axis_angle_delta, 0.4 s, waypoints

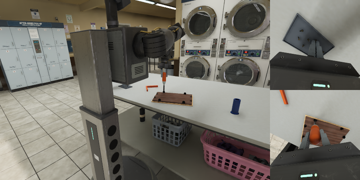R 597 -7 180, 0 1 -100, 77 -64 -1, 34. L 557 492 15, 0 0 -100, -32 95 0, 1. Base. Camera -520 -654 492, 70 63 -32, 66 -75 -5

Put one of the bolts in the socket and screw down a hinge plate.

right position: 0.0 0.0 -0.8; rotation: 0.87 -0.01 0.50 0.7; gripper: 2.4
left position: 0.0 0.0 2.0; rotation: -0.42 -0.91 0.05 0.5; gripper: 0.0
base: 0.0 0.0 0.0
